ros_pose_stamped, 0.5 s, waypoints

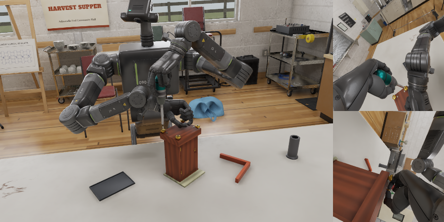R 458 110 202, 71 50 -50, -58 82 -1, 0, tips 17 37 106, 18 57 108, 6 43 74, -10 40 66, -21 39 60. L 469 9 356, 0 -5 -100, -50 87 -4, 27, tips 15 -27 124, 23 -68 125, 7 -70 125, -10 -43 56, -21 -42 51. Base. Camera 1331 -71 654, -91 10 -40, 13 99 -5
right_pose: {position: {x: 0.4580, y: 0.1102, z: 0.2020}, orientation: {x: -0.266, y: 0.824, z: 0.148, w: 0.478}}
right_gripper: {position: 0.0000}
right_thumb: {thumb_x: 0.0174, thumb_y: 0.0372, thumb_z: 0.1064}
right_index: {index_x: 0.0185, index_y: 0.0565, index_z: 0.1081}
right_middle: {middle_x: 0.0063, middle_y: 0.0432, middle_z: 0.0738}
right_ring: {ring_x: -0.0098, ring_y: 0.0405, ring_z: 0.0657}
right_little: {little_x: -0.0212, little_y: 0.0390, little_z: 0.0595}
left_pose: {position: {x: 0.4690, y: 0.0094, z: 0.3555}, orientation: {x: 0.257, y: -0.966, z: 0.023, w: 0.004}}
left_gripper: {position: 0.0273}
left_thumb: {thumb_x: 0.0153, thumb_y: -0.0268, thumb_z: 0.1239}
left_index: {index_x: 0.0231, index_y: -0.0682, index_z: 0.1251}
left_middle: {middle_x: 0.0066, middle_y: -0.0700, middle_z: 0.1252}
left_ring: {ring_x: -0.0098, ring_y: -0.0426, ring_z: 0.0559}
left_little: {little_x: -0.0214, little_y: -0.0415, little_z: 0.0507}
base: {forward: 0.0000, left: 0.0000, turn_left: 0.000}

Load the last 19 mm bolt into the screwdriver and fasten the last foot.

right_pose: {position: {x: 0.4578, y: 0.1096, z: 0.2021}, orientation: {x: -0.269, y: 0.822, z: 0.151, w: 0.479}}
right_thumb: {thumb_x: 0.0175, thumb_y: 0.0380, thumb_z: 0.1069}
right_index: {index_x: 0.0183, index_y: 0.0563, index_z: 0.1080}
right_middle: {middle_x: 0.0062, middle_y: 0.0426, middle_z: 0.0733}
right_ring: {ring_x: -0.0099, ring_y: 0.0405, ring_z: 0.0650}
right_little: {little_x: -0.0210, little_y: 0.0391, little_z: 0.0590}
left_pose: {position: {x: 0.4690, y: 0.0087, z: 0.3517}, orientation: {x: 0.256, y: -0.966, z: 0.024, w: 0.006}}
left_gripper: {position: 0.0124}
left_thumb: {thumb_x: 0.0157, thumb_y: -0.0420, thumb_z: 0.1198}
left_index: {index_x: 0.0217, index_y: -0.0628, index_z: 0.1238}
left_middle: {middle_x: 0.0072, middle_y: -0.0600, middle_z: 0.1214}
left_ring: {ring_x: -0.0099, ring_y: -0.0421, ring_z: 0.0561}
left_little: {little_x: -0.0208, little_y: -0.0407, little_z: 0.0517}
base: {forward: 0.0000, left: -0.0002, turn_left: 0.000}
